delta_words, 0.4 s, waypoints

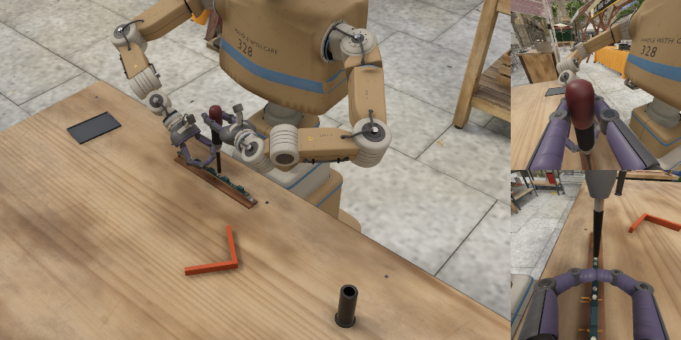R -144 1122 1269, 64 50 -58, -67 0 -74, 0, tips 0 -6 130, 0 5 130. L -106 940 1265, -45 14 88, 89 -2 45, 13, tips 0 -7 150, 0 -37 157. Base. Camera 1178, -1 67 74, 100 1 0

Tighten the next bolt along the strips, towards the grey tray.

R right 1 tipaway 0t500501499i500496498 L right 2 down 11 near 1 tipaway 0 close 13t506451460i494562484 B500500500
